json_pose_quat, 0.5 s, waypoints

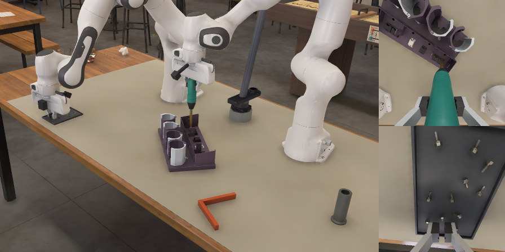R 628 -539 19, 0 0 -100, -16 99 0, 7. L 285 -39 221, 0 0 -100, 0 -100 0, 36. Camera 1479 1068 888, -65 -61 -46, -70 72 4
{"right": {"position": [0.628, -0.539, 0.019], "rotation": [0.002, -0.079, 0.997, -0.001], "gripper": 0.007}, "left": {"position": [0.285, -0.039, 0.221], "rotation": [0.000, -1.000, 0.001, -0.001], "gripper": 0.036}}

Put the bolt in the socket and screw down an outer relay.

{"right": {"position": [0.627, -0.539, 0.016], "gripper": 0.009}, "left": {"position": [0.285, -0.039, 0.219], "rotation": [-0.001, -1.000, 0.001, -0.002], "gripper": 0.026}}
